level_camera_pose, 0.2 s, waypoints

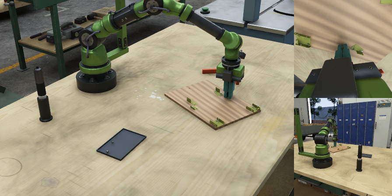R 302 718 1327, 2 100 3, -89 0 46, 6. Camera 1503, -1 48 88, 100 2 0
R576679582502600503411500546006

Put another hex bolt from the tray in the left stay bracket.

R575680582502600503411500546000
